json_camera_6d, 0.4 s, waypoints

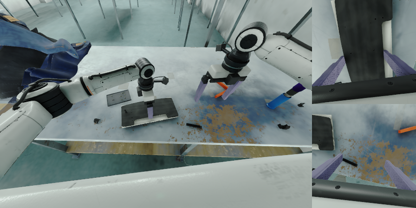R 261 -31 495, 0 59 81, 99 -8 6, 128. L -42 20 600, 0 59 80, 22 79 -58, 115. Base. Head -6 54. Camera 530, 0 -59 -81
{"right": {"position": [0.261, -0.031, 0.495], "rotation": [-0.102, -0.802, 0.588, 0.995, -0.082, 0.062], "gripper": 0.128}, "left": {"position": [-0.042, 0.020, 0.600], "rotation": [0.977, -0.174, 0.127, 0.215, 0.786, -0.580], "gripper": 0.115}, "base": [0.000, 0.000, 0.000], "head": [-0.105, 0.942]}

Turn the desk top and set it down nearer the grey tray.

{"right": {"position": [0.261, -0.031, 0.495], "rotation": [-0.102, -0.803, 0.588, 0.995, -0.082, 0.062], "gripper": 0.128}, "left": {"position": [-0.043, 0.026, 0.610], "rotation": [0.977, -0.174, 0.126, 0.215, 0.786, -0.579], "gripper": 0.088}, "base": [0.000, 0.000, 0.000], "head": [-0.105, 0.942]}
